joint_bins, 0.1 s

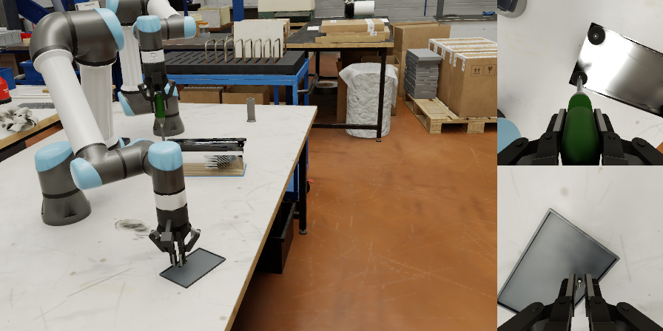R joints -40 19 118 136 90 -142, 534 -643 42, 0 0 -100, -98 -20 0, 10. L joints 54 5 95 100 91 -6, 263 -77 277, 1 0 -100, 87 50 1, 30. Camera 982 -1584 703, -24 89 -38, 97 24 -4

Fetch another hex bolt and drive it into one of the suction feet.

128 128 128 128 128 128 30 128 128 128 128 128 128 0
